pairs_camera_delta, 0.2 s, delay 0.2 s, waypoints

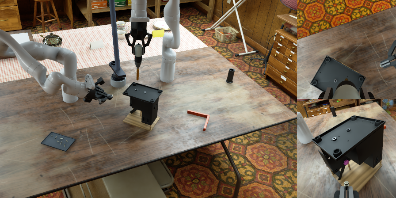R -209 -13 1708, 70 19 69, 38 71 -59, 2. L -49 -239 1621, -2 95 32, -100 1 -9, 36. Camera 1211, 5 -81 -58

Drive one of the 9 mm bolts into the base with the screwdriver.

R: position x=+81 y=-39 z=+9 rotation rx=+15.7 ry=+9.1 rz=-3.1 grip=-2 | L: position x=-1 y=-1 z=-1 grip=-36
